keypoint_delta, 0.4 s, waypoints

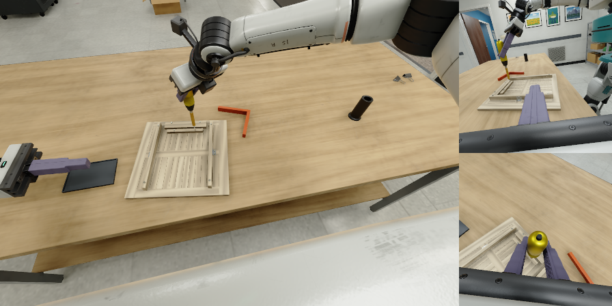R -130 366 474, -42 78 46, 74 1 67, 32. L -384 423 262, 97 14 21, 21 0 -98, 0. Base. Head -12 55. Camera 542, 0 82 57, 100 0 0

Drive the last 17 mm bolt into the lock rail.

R501506500524500521476499478 L500500500500500500500500500 B500500500 E503500
